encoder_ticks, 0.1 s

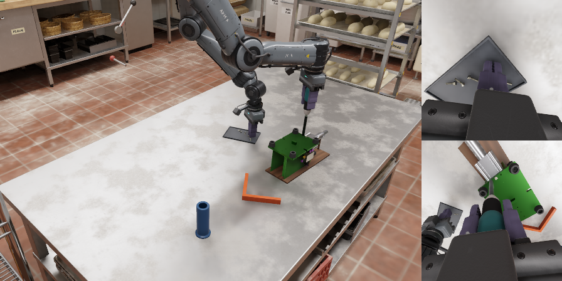R joints 26 -9 -24 59 -41 -85 56, 500 13 1011, 1 1 -100, 19 -98 -1, 34. L joints 3 10 -25 54 -17 -52 53, 339 195 775, 0 0 -100, 24 -97 0, 2. Torso joints 716. Base. Camera 51 -1184 1616, 6 84 -53, 100 -7 1
2349,1945,1770,2718,1579,1083,2681,34,2088,2158,1759,2660,1857,1462,2648,2,716,0,0,2048

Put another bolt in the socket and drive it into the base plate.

2349,1946,1767,2711,1581,1083,2681,25,2087,2157,1759,2659,1856,1463,2648,0,716,0,0,2048
